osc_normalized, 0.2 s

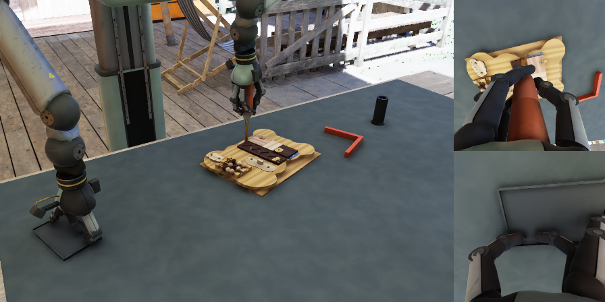R 544 -361 5, 0 -1 -100, -95 -30 1, 17, tips 0 -19 130, 23 100 132, 0 16 131, -23 103 129. L 396 197 144, 1 10 -100, 0 100 10, 27, tips 0 15 144, 23 0 146, 0 -30 146, -23 -1 146. Base. Camera 1332 -454 644, -74 45 -50, 52 85 0

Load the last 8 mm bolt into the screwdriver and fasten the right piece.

[-0.009, -0.005, 0.002, 0.000, 0.000, 0.000, 0.72, 0.000, 0.000, 0.000, 0.000, 0.000, 0.000, 0.000, 0.000, 0.000, 0.000, 0.000, 0.000, 0.001, -0.003, -0.002, 0.000, 0.000, 0.000, 0.81, 0.000, 0.000, 0.000, 0.000, 0.000, 0.000, 0.000, 0.000, 0.000, 0.000, 0.000, 0.000, 0.000, 0.000, 0.000]
